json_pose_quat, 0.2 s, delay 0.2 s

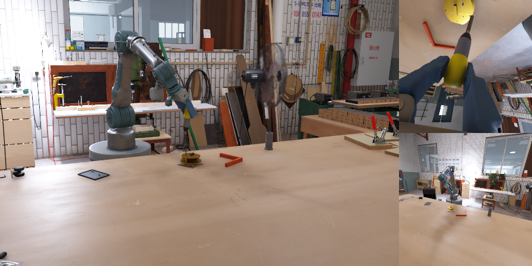R 423 226 237, -23 55 -80, -95 -29 7, 34. Base. Camera 2052 -472 534, -88 41 -22, 42 91 1
{"arm": {"position": [0.423, 0.226, 0.237], "rotation": [0.158, -0.757, 0.573, 0.271], "gripper": 0.034}, "base": [0.000, 0.000, 0.000]}

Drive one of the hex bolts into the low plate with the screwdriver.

{"arm": {"position": [0.414, 0.219, 0.221], "rotation": [0.200, -0.772, 0.531, 0.286], "gripper": 0.000}}
